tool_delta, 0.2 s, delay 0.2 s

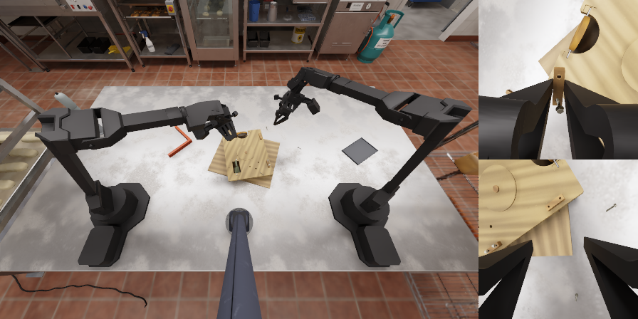R 164 510 490, -30 95 -12, 34 22 91, 46. L -51 521 458, 8 89 45, 50 35 -79, 8. Head 0 60. Camera 1412, 0 87 50, 100 0 0

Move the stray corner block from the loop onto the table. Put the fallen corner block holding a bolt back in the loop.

R469513489484497525500 L494500509495491471492
